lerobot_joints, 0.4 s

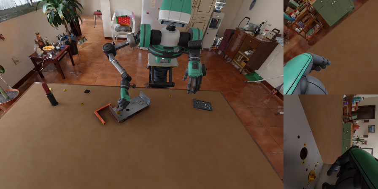R joints 30 69 -41 111 13 -45 10, 563 -367 837, 44 -56 -70, 81 58 5, 7, tips 15 31 125, 15 62 126, 7 44 74, -10 41 66, -22 39 59. L joints 67 2 -30 96 13 -114 33, 566 35 1066, 0 0 -100, -100 0 0, 96, tips 15 12 123, 21 -106 124, 4 -106 125, -13 -107 122, -28 -104 102. Torso joints 230. Base. Camera 1153 -268 1515, -74 6 -68, 1 100 7
{"right_j1.pos": 30.0, "right_j2.pos": 69.1, "right_j3.pos": -41.1, "right_j4.pos": 111.3, "right_j5.pos": 13.1, "right_j6.pos": -44.6, "right_j7.pos": 10.4, "right_grip.pos": 7, "right_thumb_x.pos": 14.9, "right_thumb_y.pos": 31.2, "right_thumb_z.pos": 124.6, "right_index_x.pos": 15.2, "right_index_y.pos": 62.3, "right_index_z.pos": 125.9, "right_middle_x.pos": 6.7, "right_middle_y.pos": 43.9, "right_middle_z.pos": 74.0, "right_ring_x.pos": -9.7, "right_ring_y.pos": 40.7, "right_ring_z.pos": 65.5, "right_little_x.pos": -21.5, "right_little_y.pos": 38.7, "right_little_z.pos": 59.3, "left_j1.pos": 66.8, "left_j2.pos": 1.7, "left_j3.pos": -30.0, "left_j4.pos": 96.1, "left_j5.pos": 13.2, "left_j6.pos": -113.8, "left_j7.pos": 33.1, "left_grip.pos": 100, "left_thumb_x.pos": 15.1, "left_thumb_y.pos": 12.0, "left_thumb_z.pos": 123.1, "left_index_x.pos": 21.1, "left_index_y.pos": -105.7, "left_index_z.pos": 124.2, "left_middle_x.pos": 4.0, "left_middle_y.pos": -106.2, "left_middle_z.pos": 125.3, "left_ring_x.pos": -12.6, "left_ring_y.pos": -106.9, "left_ring_z.pos": 121.5, "left_little_x.pos": -28.2, "left_little_y.pos": -104.4, "left_little_z.pos": 102.2, "t1.pos": 229.7, "forward.pos": 0.0, "left.pos": 0.0, "turn_left.pos": 0.0}

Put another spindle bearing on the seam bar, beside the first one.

{"right_j1.pos": 30.6, "right_j2.pos": 71.9, "right_j3.pos": -37.5, "right_j4.pos": 114.3, "right_j5.pos": 14.5, "right_j6.pos": -56.1, "right_j7.pos": 16.2, "right_grip.pos": 10, "right_thumb_x.pos": 14.9, "right_thumb_y.pos": 29.7, "right_thumb_z.pos": 124.6, "right_index_x.pos": 15.2, "right_index_y.pos": 63.8, "right_index_z.pos": 126.0, "right_middle_x.pos": 6.7, "right_middle_y.pos": 43.9, "right_middle_z.pos": 73.8, "right_ring_x.pos": -9.7, "right_ring_y.pos": 40.8, "right_ring_z.pos": 65.1, "right_little_x.pos": -21.5, "right_little_y.pos": 38.7, "right_little_z.pos": 59.3, "left_j1.pos": 66.9, "left_j2.pos": 1.7, "left_j3.pos": -30.0, "left_j4.pos": 96.0, "left_j5.pos": 13.2, "left_j6.pos": -113.8, "left_j7.pos": 33.1, "left_grip.pos": 100, "left_thumb_x.pos": 15.1, "left_thumb_y.pos": 12.0, "left_thumb_z.pos": 123.1, "left_index_x.pos": 21.1, "left_index_y.pos": -105.7, "left_index_z.pos": 124.2, "left_middle_x.pos": 4.0, "left_middle_y.pos": -106.2, "left_middle_z.pos": 125.3, "left_ring_x.pos": -12.6, "left_ring_y.pos": -106.9, "left_ring_z.pos": 121.5, "left_little_x.pos": -28.2, "left_little_y.pos": -104.4, "left_little_z.pos": 102.2, "t1.pos": 229.7, "forward.pos": 0.0, "left.pos": 0.0, "turn_left.pos": 0.0}
